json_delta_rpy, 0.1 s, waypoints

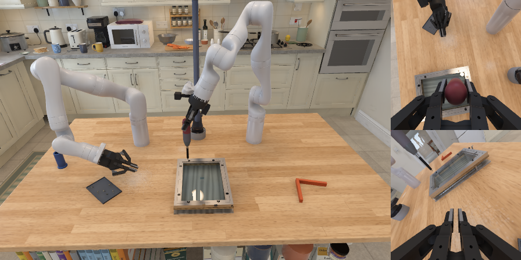R 387 -307 85, 4 90 -43, 80 -29 -52, 8. L 361 -52 296, -8 -43 -90, -98 18 0, 34. Camera 1246 -21 798, -86 1 -52, 2 100 -2

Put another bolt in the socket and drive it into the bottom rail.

{"right": {"position": {"x": 4.9, "y": -24.7, "z": 2.2}, "rotation": {"roll": -9.7, "pitch": 13.9, "yaw": -9.8}, "grip": 0.11}, "left": {"position": {"x": -7.3, "y": 64.1, "z": -7.4}, "rotation": {"roll": 0.2, "pitch": 0.1, "yaw": -3.7}, "grip": 0.01}}
